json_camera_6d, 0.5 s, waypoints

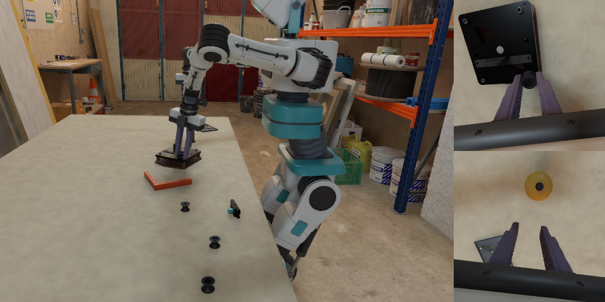R -186 -211 1659, -4 94 33, -98 2 -17, 40. L -173 9 1292, -20 90 39, 88 34 -33, 26. Base. Camera 491, 4 -95 -32
{"right": {"position": [-0.186, -0.211, 1.659], "rotation": [0.172, 0.327, -0.929, -0.984, 0.022, -0.174], "gripper": 0.040}, "left": {"position": [-0.173, 0.009, 1.292], "rotation": [0.424, -0.285, 0.860, 0.884, 0.335, -0.325], "gripper": 0.026}, "base": [0.000, 0.000, 0.000]}

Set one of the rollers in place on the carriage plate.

{"right": {"position": [-0.186, -0.211, 1.659], "rotation": [0.172, 0.327, -0.929, -0.984, 0.023, -0.174], "gripper": 0.040}, "left": {"position": [-0.176, 0.011, 1.293], "rotation": [0.424, -0.276, 0.863, 0.885, 0.329, -0.329], "gripper": 0.000}, "base": [0.000, 0.000, 0.000]}
